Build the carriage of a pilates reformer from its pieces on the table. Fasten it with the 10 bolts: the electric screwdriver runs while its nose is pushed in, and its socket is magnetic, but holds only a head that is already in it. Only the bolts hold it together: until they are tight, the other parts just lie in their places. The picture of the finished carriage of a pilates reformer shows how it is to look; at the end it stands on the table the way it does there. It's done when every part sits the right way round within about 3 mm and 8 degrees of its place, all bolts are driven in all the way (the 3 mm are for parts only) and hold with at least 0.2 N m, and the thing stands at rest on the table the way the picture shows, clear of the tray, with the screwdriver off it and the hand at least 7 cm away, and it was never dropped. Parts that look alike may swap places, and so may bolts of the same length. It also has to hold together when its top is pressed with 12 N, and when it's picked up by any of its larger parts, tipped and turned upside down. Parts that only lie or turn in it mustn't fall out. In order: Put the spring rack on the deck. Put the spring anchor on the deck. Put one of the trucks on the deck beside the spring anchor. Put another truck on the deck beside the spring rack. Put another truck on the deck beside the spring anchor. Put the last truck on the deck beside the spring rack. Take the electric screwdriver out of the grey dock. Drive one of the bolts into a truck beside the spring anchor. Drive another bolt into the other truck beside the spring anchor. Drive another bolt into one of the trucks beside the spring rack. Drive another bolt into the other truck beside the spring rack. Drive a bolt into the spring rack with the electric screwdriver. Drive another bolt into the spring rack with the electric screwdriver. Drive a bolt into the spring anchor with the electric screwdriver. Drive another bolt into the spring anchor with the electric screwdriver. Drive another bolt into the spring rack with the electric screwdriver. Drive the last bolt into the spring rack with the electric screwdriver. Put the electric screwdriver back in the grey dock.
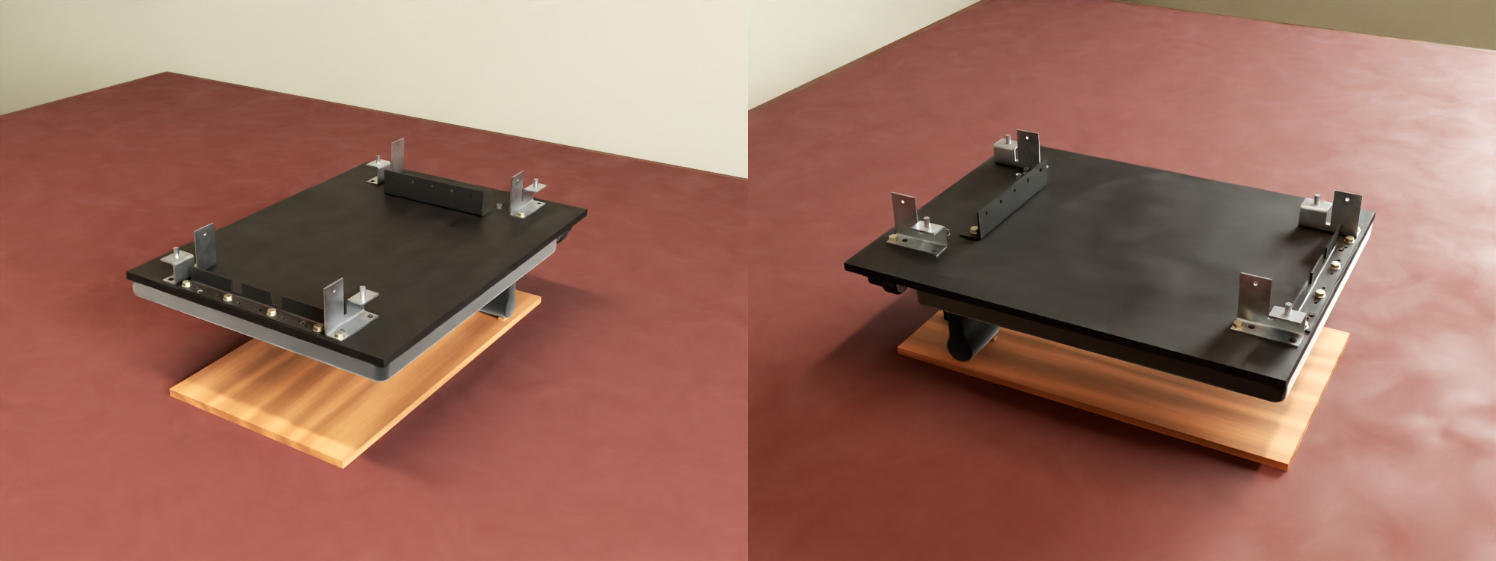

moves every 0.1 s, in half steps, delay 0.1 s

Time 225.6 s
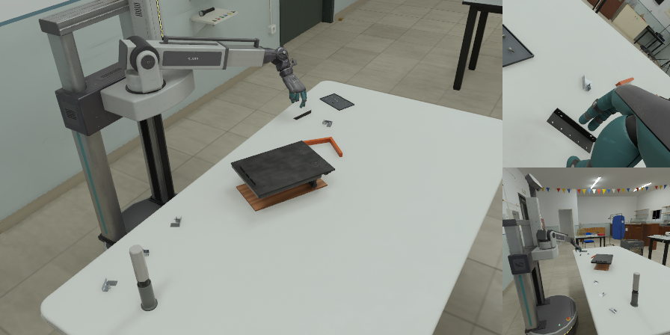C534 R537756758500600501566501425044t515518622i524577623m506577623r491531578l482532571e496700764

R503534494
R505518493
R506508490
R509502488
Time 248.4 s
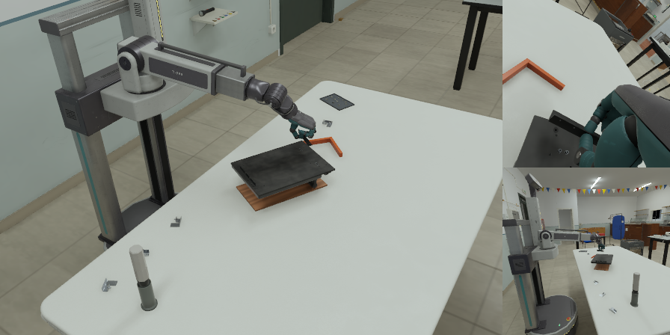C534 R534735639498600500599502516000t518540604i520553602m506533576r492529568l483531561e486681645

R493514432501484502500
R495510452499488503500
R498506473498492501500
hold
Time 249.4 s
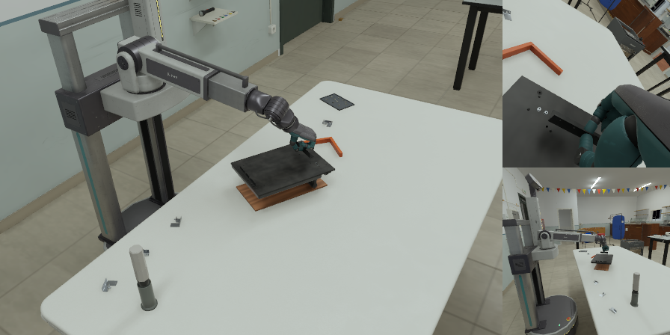C534 R533738626497600500596503528000t518540604i520553602m506533576r492529568l483531561e488683628

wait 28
Rt501503498
hold
hold
hold
hold
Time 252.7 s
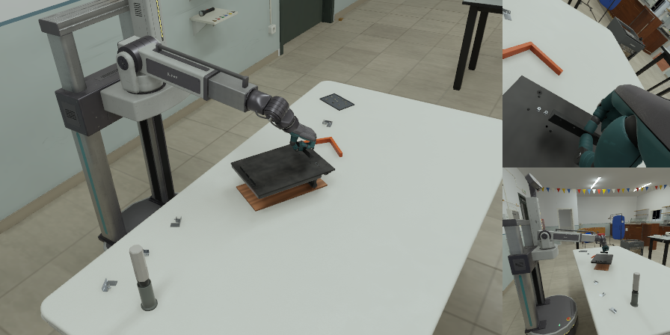C534 R533738626497600500596503528000t518540603i520553602m506533576r492529568l483531561e488683628

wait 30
Rt500502499
hold
hold
hold
hold
hold
hold
hold
hold
hold
hold
hold
hold
hold
R501508497500498500500
R501518497499496503500
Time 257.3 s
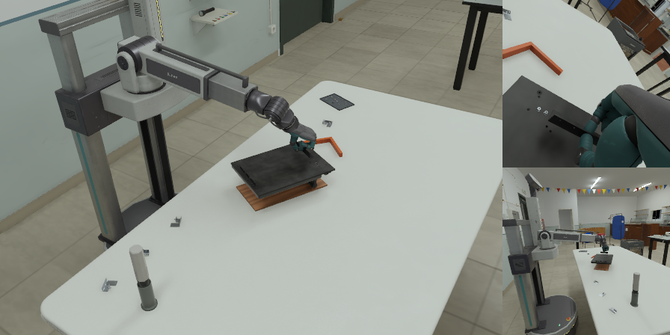C534 R533738626497600500596503528000t518540604i520553602m506533576r492529568l483531561e488683628

R499524498499496503500
R500526500499496503500
R499524498498498501500
R501518497
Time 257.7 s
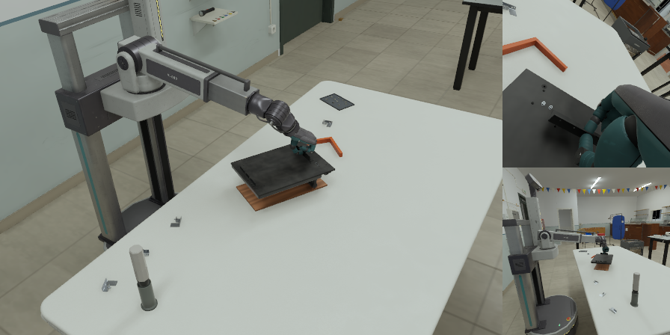C534 R533742626496600499595504531000t518540604i520553602m506533576r492529568l483531561e489687628

hold
hold
R499500498
hold
hold
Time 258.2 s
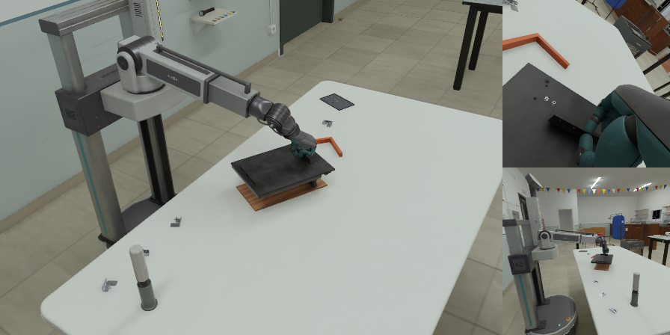C534 R533745626496600498595505531000t518540604i520553602m506533576r492529568l483531561e489689628

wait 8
Rt501503498
hold
hold
hold
hold
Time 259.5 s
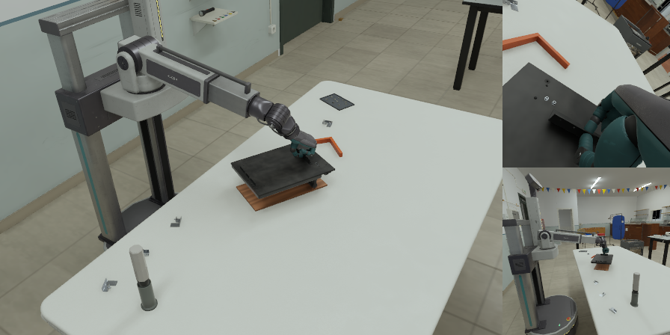C534 R533745626496600499595505531000t518540603i520553602m506533576r492529568l483531561e489689628

hold
hold
hold
hold
hold
hold
hold
hold
hold
hold
hold
hold
hold
hold
hold
hold
Rt500502499
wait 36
Rt501502499
hold
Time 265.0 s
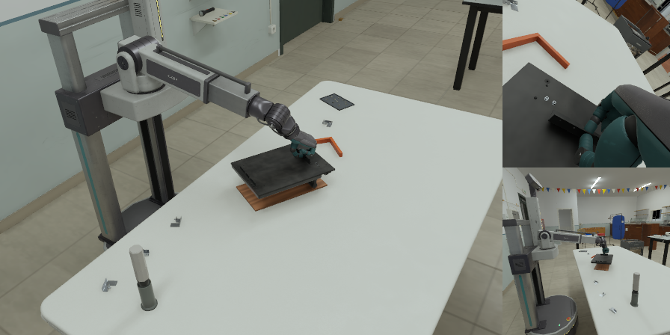C534 R533745626496600499595505531000t518540603i520553602m506533576r492529568l483531561e489689628

hold
R500500500
R500504500501502502500
R500508500
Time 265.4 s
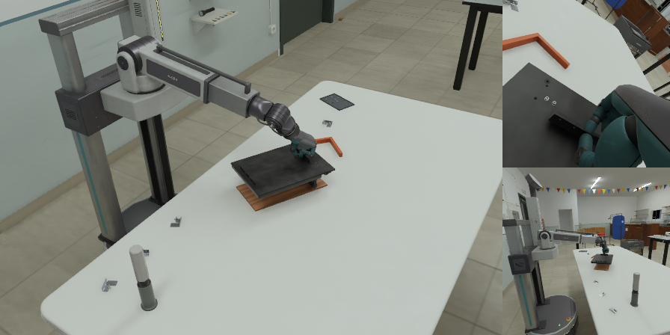C534 R533745626495600499595505531000t518540604i520553602m506533576r492529568l483531561e489689628

hold
Rt500502499i501497499
R500500500
Rt500502499
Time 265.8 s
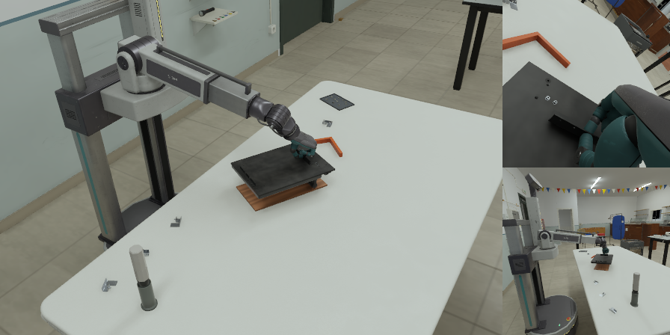C534 R533746626495600499595505530000t518541603i520552602m506533576r492529568l483531561e489690628

Rt500503499
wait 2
Ri500498498
hold
R501502497498500501500
hold
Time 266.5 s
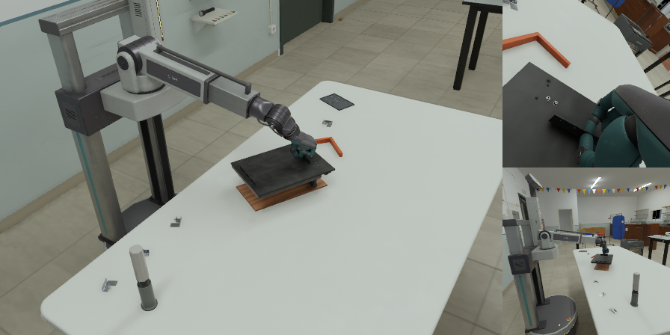C534 R532746626495600499595505530000t518541603i521551602m506533576r492529568l483531561e489690628

R499500498500500500500
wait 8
Rt501503498
Ri500498499
hold
hold
R502500499
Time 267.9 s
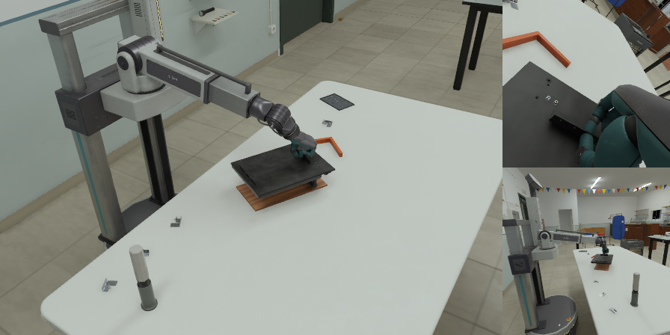C534 R532746626494600498595506530000t518541603i520552602m506533576r492529568l483531561e489689628

hold
Rt500503499
hold
hold
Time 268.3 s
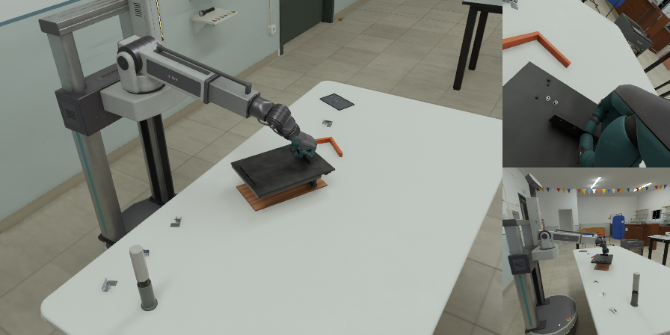C534 R533746626494600498595506530000t518541603i520552602m506533576r492529568l483531561e490689628

Ri500497498
hold
hold
hold
hold
hold
Rt501503498
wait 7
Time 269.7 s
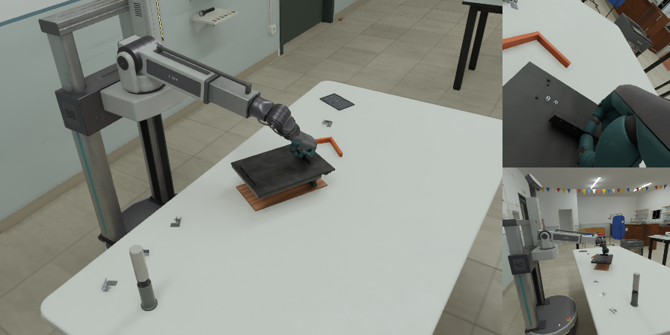C534 R533746626494600498595506530000t517541604i520551602m506533576r492529568l483531561e490689628

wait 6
Ri501498499
hold
hold
Ri500498499
hold
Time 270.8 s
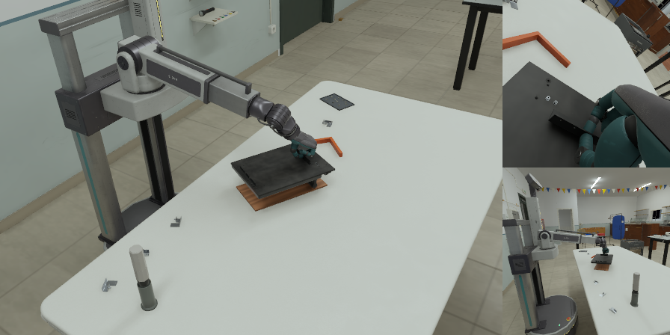C534 R533746626494600498595506530000t518541604i521551602m506533576r492529568l483531561e490689628

hold
hold
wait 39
Ri500499499
Rt500501499i500499500
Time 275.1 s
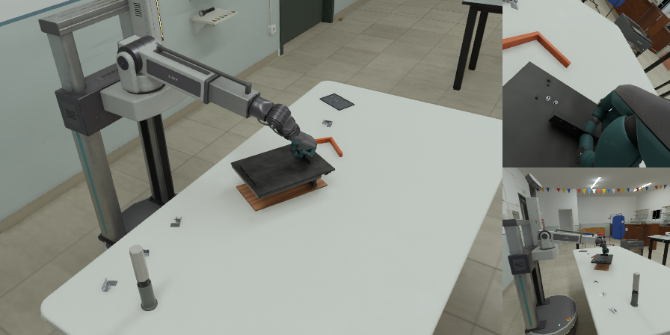C534 R533746626494600498595506530000t518541604i520551602m506533576r492529568l483531561e490689628

Rt500499500i500501500
hold
Rt500499500
Rt500496500i499504501m500501503r500500503l500500502
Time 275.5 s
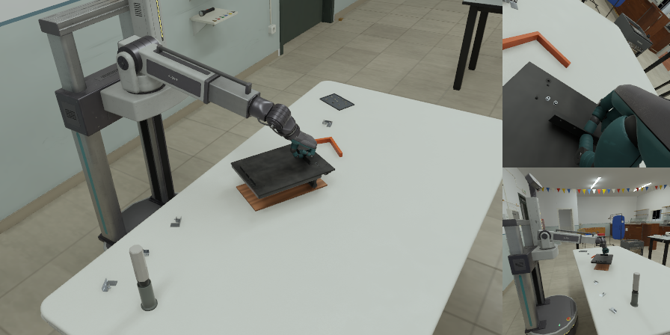C534 R533746626494600498595506530000t517540604i520552602m506533576r492529568l483531561e490689628

R499500498t500493501i498508502m500502507r500502505
Rt500490501i498511503m500501504r500502505l499500502
Rt499489501i498512502m500501503r500502507l499501506
Rt500491500i499509501m500501503l499501506
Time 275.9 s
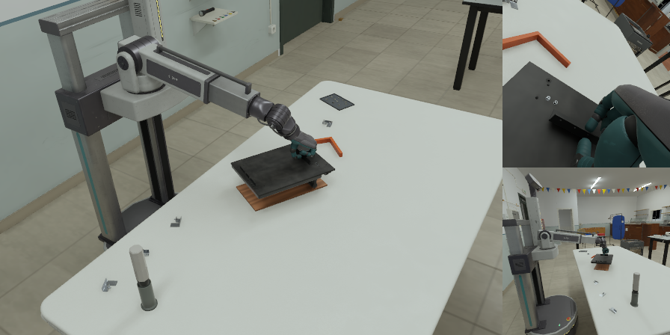C534 R532746626494600498595506530000t517532604i519561604m507534581r492531573l482531563e489689628

Rl500501506
Rt500499499m500501503
Rt500501500m500501503r499500501
hold
Rm500501502
hold
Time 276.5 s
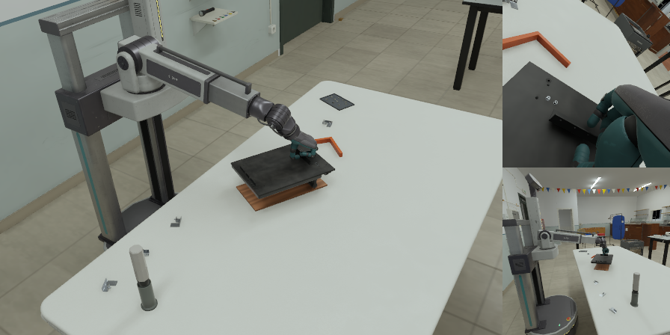C534 R532746626494600498595506530010t517527604i518568605m507536586r491531578l482532570e489689628

Rm500500501
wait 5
R501494497
R502486499
R502478499
R500468500
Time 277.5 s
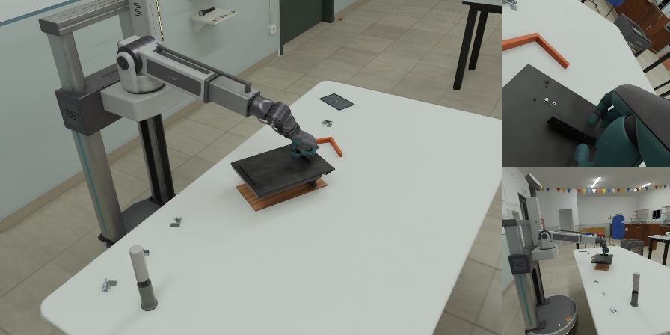C534 R533744626495600498595506530010t517527604i518568605m507536587r491531578l482532570e490688628

R500468500
R502472499
R503482498
R501492497
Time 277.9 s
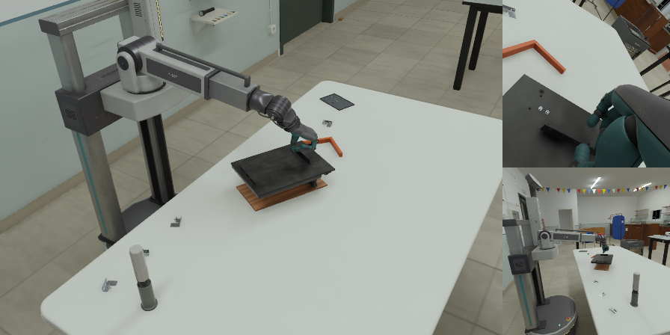C534 R533737626495600498595506530010t517527604i518568605m507536587r491531578l482532570e490683629

hold
hold
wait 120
R499494498
R499486498
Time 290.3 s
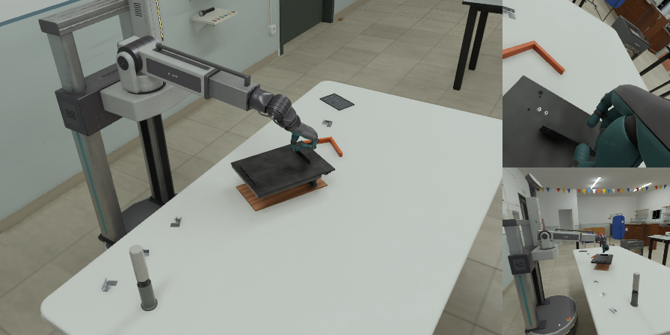C534 R533737626494600498595506530010t517527604i518568605m507536587r491531578l482532570e490682628

R502482499
R502482499
hold
R499496498
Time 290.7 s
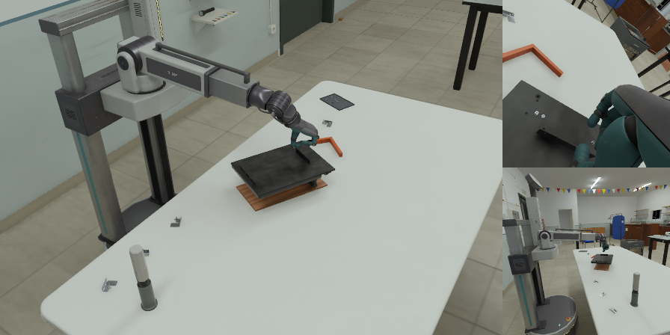C534 R533733626495600498595506530010t517527604i518568605m507536587r491531578l482532570e490679629

hold
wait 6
B506498500
B518494500
B532490500
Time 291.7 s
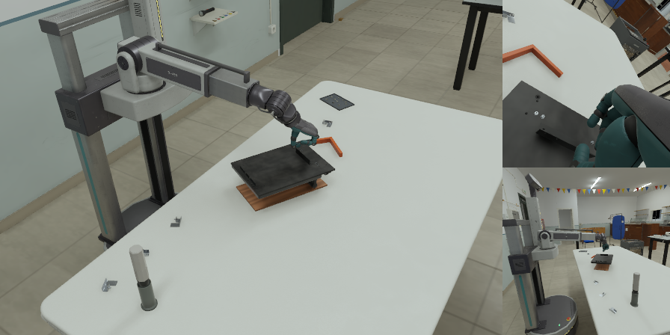C534 R533733626495600498595506530010t517527604i518568605m507536587r491531578l482532570e490679628

B544486500
B551484500
B553484500
B550485500
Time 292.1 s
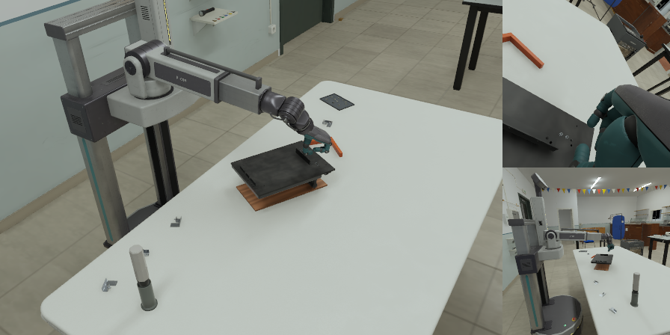C534 R545733611494600498595506530010t517527604i518568605m507536587r491531578l482532570e502679613

B543486500
B531490500
B517495500
hold
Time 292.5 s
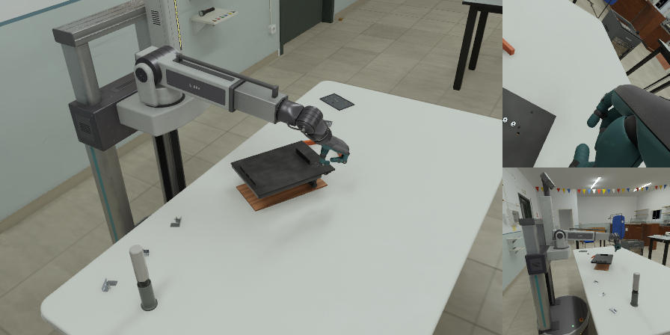C534 R557734596494600499595506530010t517527604i518568605m507536587r491531578l482532570e513679599

R498496504
hold
hold
hold
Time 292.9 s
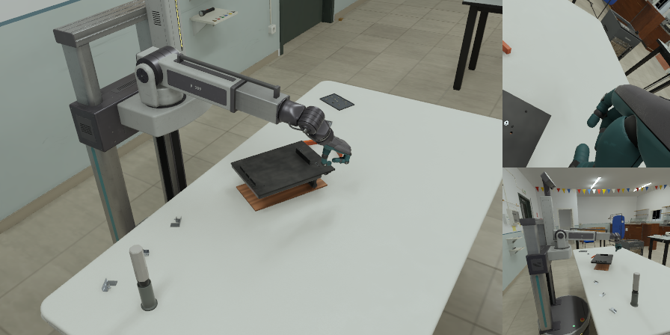C534 R557733596494600498595506530010t517527604i518568605m507536587r491531578l482532570e514679598

hold
hold
hold
hold
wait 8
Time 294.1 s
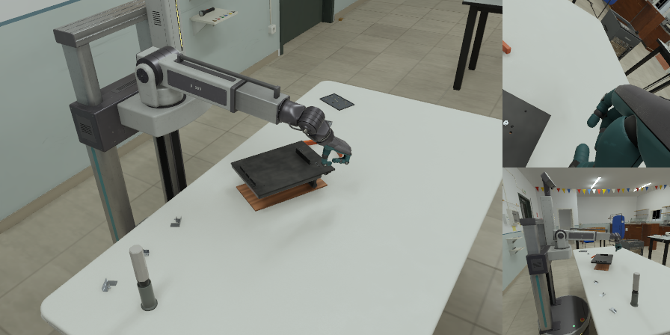C534 R557733596494600498595506530010t517527604i518568605m507536587r491531578l482532570e514679598

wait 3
R500500504t500497499i499503500
R503502517501496502500
R505506536500494504500t500497500
R507510556499490505500
R509512576500486507500
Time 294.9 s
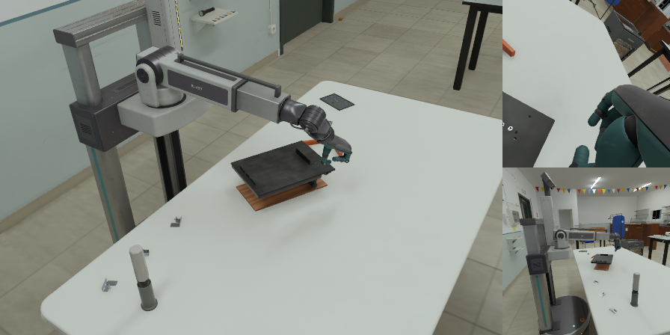C534 R558734600493600498594507532014t517524603i517571605m507536587r491531578l482532570e515679601

R513514590500484507500
R513514599501484509500
R513514603501482509500
R516516604501482509500
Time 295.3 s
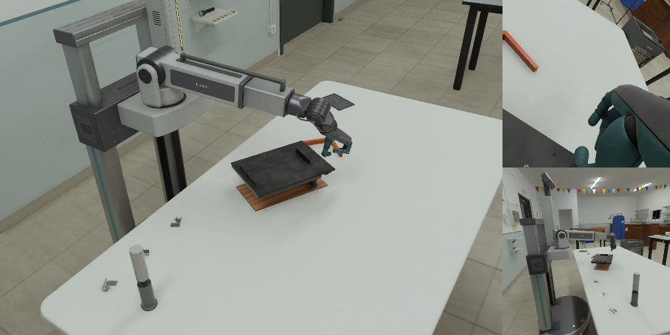C534 R560737618488599496590513542014t517524604i517571605m507536587r491531578l482532570e520681615

R515516602501482509500
R512516601502482511500
R512516601502482511500
R515516602502482508500
